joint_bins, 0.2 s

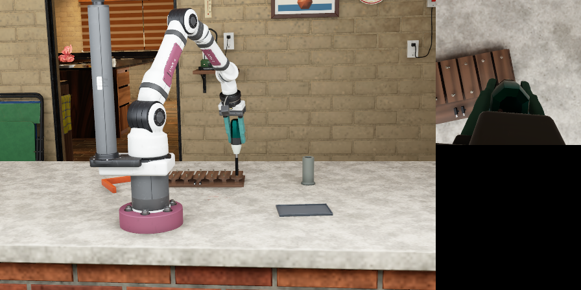R joints 26 30 100 -1 35 -26, 452 -199 152, 33 -9 -94, -25 -97 0, 33. Camera -1460 -347 487, 98 11 -18, 11 -99 -2

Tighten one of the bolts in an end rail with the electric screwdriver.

128 128 128 128 127 128 0
